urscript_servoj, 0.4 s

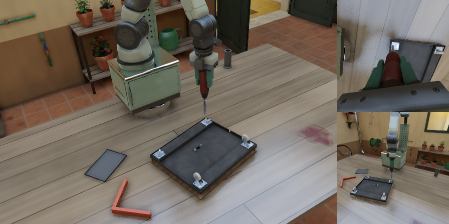R joints -44 19 -18 135 12 28 76, 291 123 223, 0 0 -100, 87 50 0, 35. Camera 1191 -469 869, -73 35 -58, 48 87 -9
servoj([-0.7728, 0.3235, -0.3221, 2.3548, 0.2078, 0.4905, 1.3292])
rq_move(159)

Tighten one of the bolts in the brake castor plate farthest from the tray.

servoj([-0.7684, 0.3385, -0.3125, 2.3568, 0.2197, 0.4741, 1.3228])
rq_move(254)
